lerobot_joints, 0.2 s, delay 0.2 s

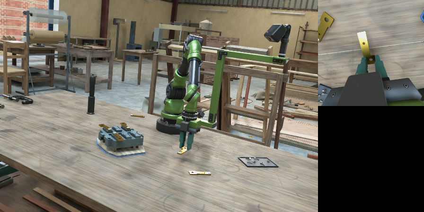R joints -52 27 -16 111 -3 51 14, 302 247 56, 0 0 -100, 5 -100 0, 23. Camera 1481 820 532, -83 -51 -23, -54 83 10
{"j1.pos": -52.3, "j2.pos": 26.6, "j3.pos": -15.9, "j4.pos": 111.5, "j5.pos": -2.9, "j6.pos": 50.7, "j7.pos": 14.5, "grip.pos": 25}

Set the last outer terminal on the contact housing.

{"j1.pos": -52.8, "j2.pos": 24.5, "j3.pos": -20.9, "j4.pos": 111.7, "j5.pos": -2.4, "j6.pos": 53.7, "j7.pos": 26.0, "grip.pos": 0}
